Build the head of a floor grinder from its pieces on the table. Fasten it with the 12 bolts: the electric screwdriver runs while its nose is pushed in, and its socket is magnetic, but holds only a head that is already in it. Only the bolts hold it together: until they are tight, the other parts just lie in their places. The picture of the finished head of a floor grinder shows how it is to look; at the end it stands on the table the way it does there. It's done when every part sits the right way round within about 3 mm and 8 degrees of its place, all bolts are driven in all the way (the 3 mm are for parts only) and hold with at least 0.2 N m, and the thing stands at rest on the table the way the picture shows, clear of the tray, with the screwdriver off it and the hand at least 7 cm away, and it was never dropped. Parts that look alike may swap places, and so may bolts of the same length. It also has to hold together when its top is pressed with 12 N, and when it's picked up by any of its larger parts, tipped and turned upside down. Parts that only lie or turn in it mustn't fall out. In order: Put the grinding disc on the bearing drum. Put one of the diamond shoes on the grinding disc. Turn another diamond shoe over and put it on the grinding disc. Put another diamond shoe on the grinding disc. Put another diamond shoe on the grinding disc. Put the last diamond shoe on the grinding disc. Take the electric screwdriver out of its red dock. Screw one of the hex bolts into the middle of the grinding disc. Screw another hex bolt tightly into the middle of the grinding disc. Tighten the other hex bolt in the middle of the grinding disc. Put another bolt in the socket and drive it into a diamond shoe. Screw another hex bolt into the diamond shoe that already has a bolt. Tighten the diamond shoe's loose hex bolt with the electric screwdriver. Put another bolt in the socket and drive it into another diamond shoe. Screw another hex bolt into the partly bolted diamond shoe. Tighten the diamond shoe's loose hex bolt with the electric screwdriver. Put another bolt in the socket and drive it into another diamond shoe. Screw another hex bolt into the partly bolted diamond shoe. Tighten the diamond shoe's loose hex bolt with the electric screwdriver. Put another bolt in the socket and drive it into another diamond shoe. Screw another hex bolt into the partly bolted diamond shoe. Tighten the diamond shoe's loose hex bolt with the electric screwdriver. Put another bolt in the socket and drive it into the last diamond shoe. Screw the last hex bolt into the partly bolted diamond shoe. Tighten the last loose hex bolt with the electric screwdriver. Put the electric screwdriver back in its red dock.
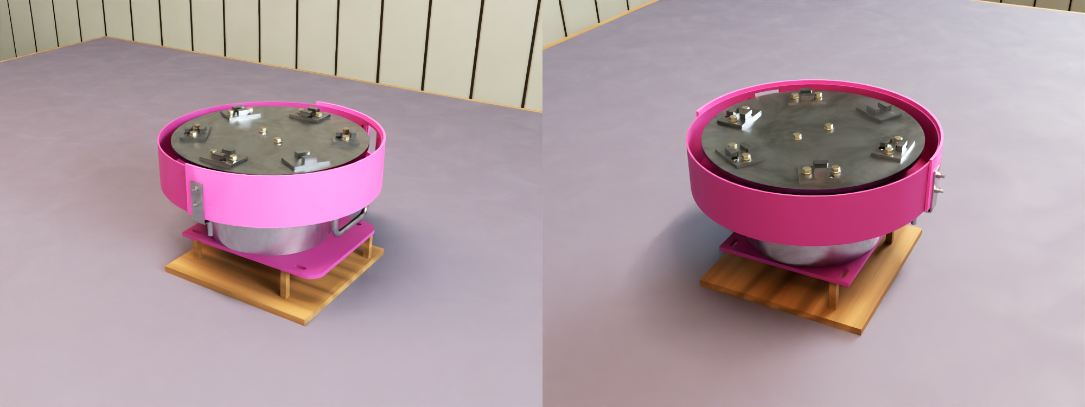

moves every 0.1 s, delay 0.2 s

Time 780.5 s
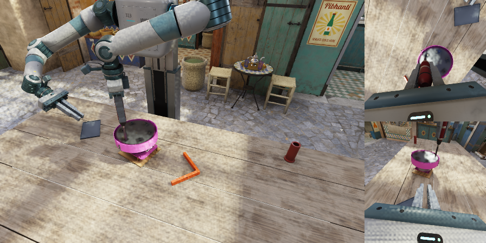C536 R384638447582549471467501406013e302589545 L444614413500600502473499596029e524520424

hold
hold
L502503501
hold
hold
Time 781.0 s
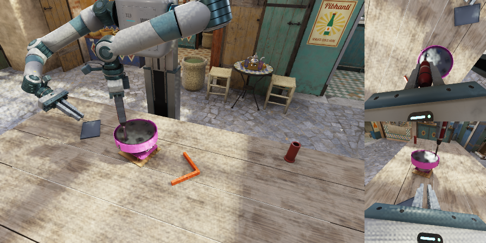C536 R384638447582549471467501406013e302589545 L444614413500600501473499596029e525520424

hold
hold
L502503500
hold
hold
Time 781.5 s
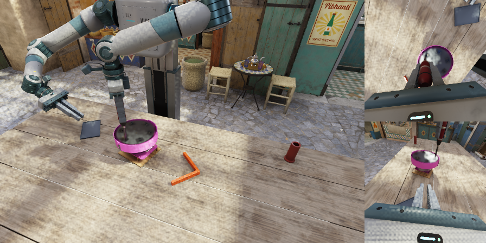C536 R384638447582549471467501406013e302589545 L444615413500600501473499596029e525520424

hold
hold
hold
hold
L502503500
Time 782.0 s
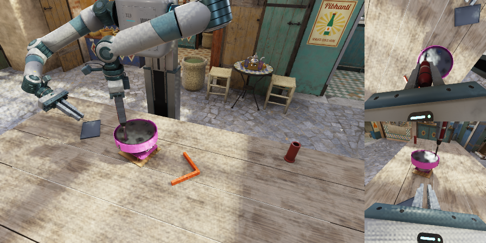C536 R384638447582549471467501406013e302589545 L444615413500600501473499596029e525520424

hold
hold
L502504501
hold
L502505501
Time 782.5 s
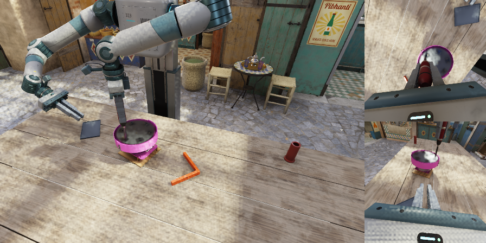C536 R384638447582549471467501406013e302589545 L444615413500600501473499596029e525521424

hold
L502505500
hold
hold
hold
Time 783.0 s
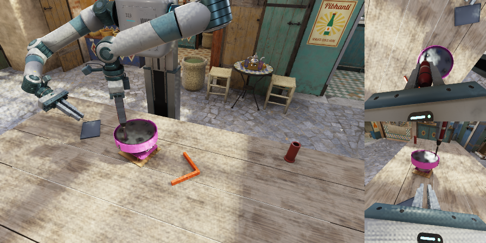C536 R384638447582549471467501406013e302589545 L444615413500600501473499596029e525521424

hold
hold
hold
hold
hold
